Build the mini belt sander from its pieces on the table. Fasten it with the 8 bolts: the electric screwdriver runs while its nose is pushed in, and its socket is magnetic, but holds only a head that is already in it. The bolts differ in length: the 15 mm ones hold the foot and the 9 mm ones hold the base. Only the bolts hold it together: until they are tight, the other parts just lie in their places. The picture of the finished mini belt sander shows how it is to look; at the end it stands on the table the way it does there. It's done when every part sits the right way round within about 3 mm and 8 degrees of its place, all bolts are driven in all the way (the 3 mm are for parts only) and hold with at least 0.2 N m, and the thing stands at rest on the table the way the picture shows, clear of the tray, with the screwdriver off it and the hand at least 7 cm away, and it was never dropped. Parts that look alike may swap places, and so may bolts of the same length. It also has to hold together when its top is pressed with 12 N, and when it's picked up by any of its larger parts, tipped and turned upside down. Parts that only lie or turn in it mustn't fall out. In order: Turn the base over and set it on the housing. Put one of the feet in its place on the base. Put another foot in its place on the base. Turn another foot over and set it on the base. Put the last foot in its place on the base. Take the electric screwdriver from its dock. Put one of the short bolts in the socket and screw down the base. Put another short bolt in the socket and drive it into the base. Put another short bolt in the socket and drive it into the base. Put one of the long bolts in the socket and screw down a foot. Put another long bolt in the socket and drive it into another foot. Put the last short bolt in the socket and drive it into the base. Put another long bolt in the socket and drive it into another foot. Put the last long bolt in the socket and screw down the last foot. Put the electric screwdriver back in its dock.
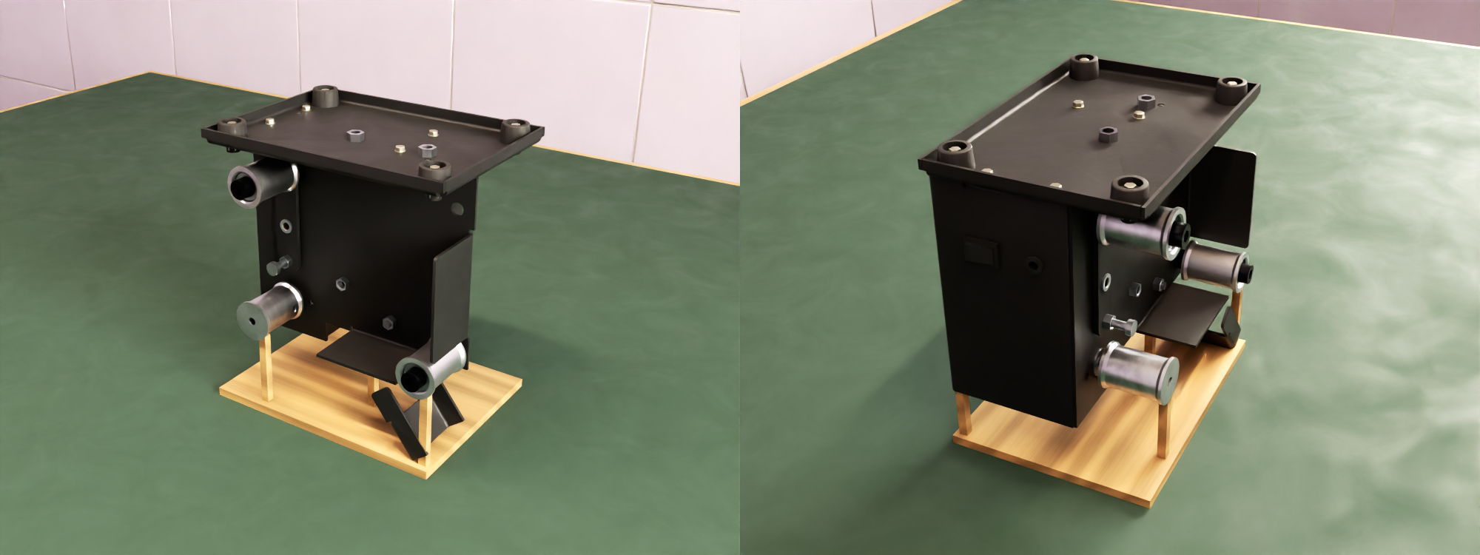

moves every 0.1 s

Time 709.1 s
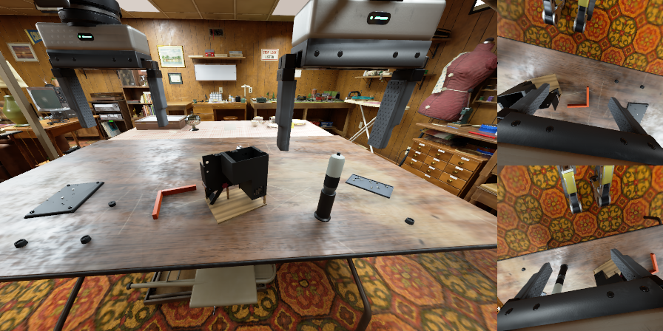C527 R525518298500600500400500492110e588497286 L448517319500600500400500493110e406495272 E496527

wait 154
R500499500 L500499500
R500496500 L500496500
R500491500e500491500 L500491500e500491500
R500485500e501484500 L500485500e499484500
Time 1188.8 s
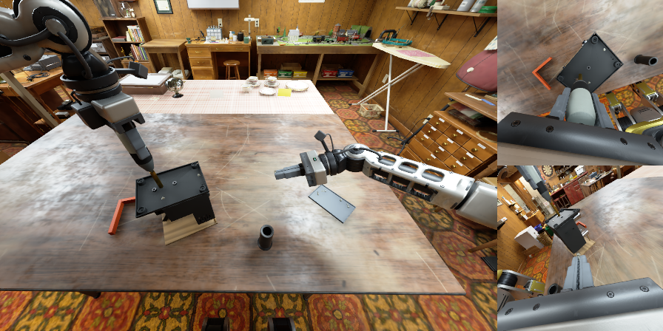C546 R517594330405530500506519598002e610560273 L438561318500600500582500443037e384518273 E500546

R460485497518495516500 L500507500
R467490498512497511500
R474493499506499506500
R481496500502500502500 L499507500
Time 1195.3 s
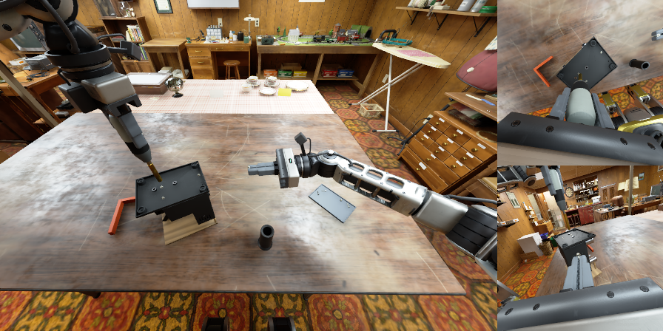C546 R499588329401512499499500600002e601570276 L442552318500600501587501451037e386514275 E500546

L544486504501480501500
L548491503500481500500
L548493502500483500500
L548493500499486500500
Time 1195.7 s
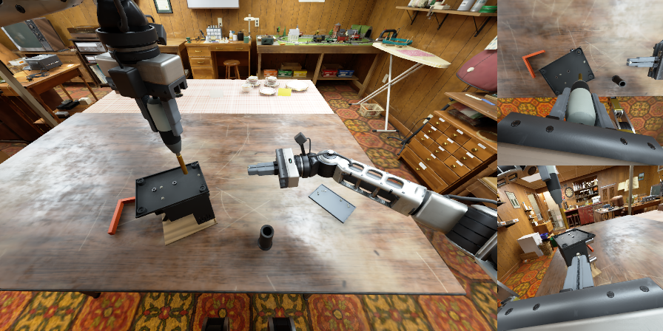C546 R499588329401512499499500600002e601569276 L462548320498600502597502477037e400508286 E500546

L549494499498488500500e539485520
L550495498498489500500
L549498498499491499500
L546502500500493499500
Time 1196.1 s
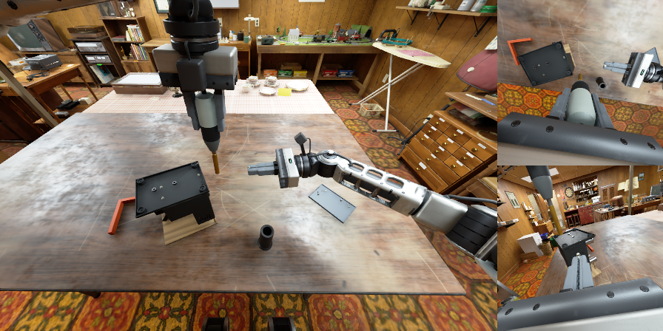C546 R499588329401512499499500600002e601569276 L483546319498600498600502494037e417502295 E500546

L539507507501494499500
L530509512501495499500
L518508512
L508505509
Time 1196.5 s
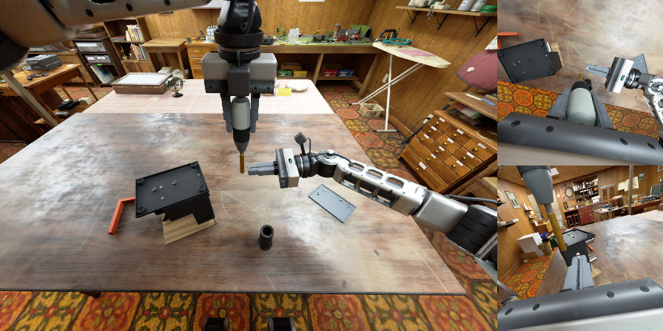C546 R499588329401512499499500600002e601569276 L496550323499600499600501501037e430503299 E500546

L502501505501500499500
hold
hold
hold
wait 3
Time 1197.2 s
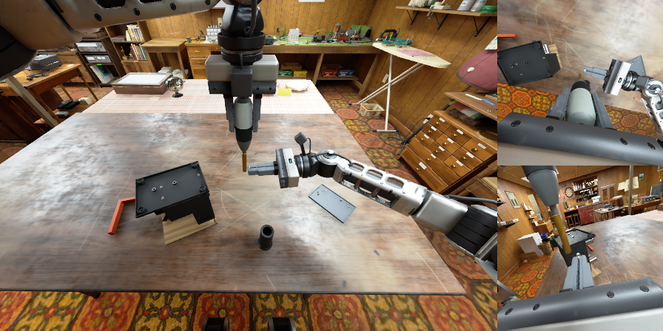C546 R499588329401512499499500600002e601569276 L497550324500600500600500501037e430504299 E500546

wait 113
L501499501
L502499503
L503499505
L503498505
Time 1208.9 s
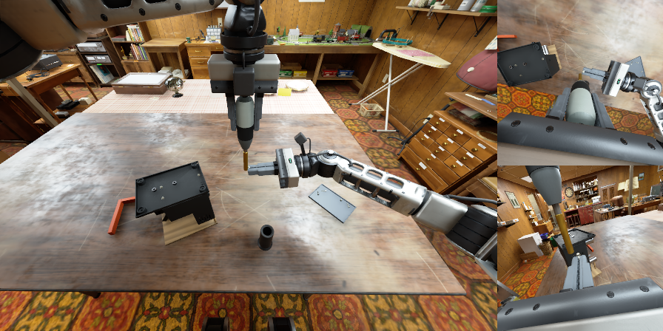C546 R499588329401512499499500600002e601569276 L498550326500600500600500501037e431504299 E500546

L503498505
L503498505
L503498505
L503499504
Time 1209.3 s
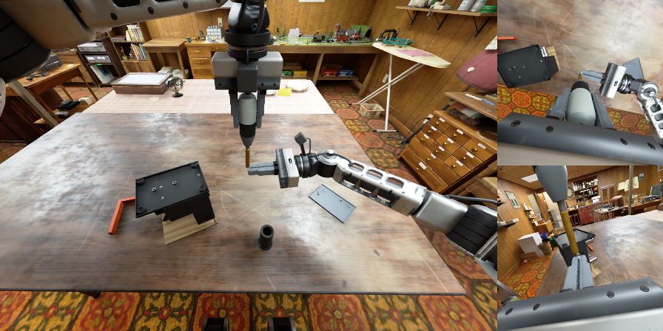C546 R499588329401512499499500600002e601569276 L499550328500600500600500501037e433504300 E500546

L502500503
L501501501
hold
L500500500
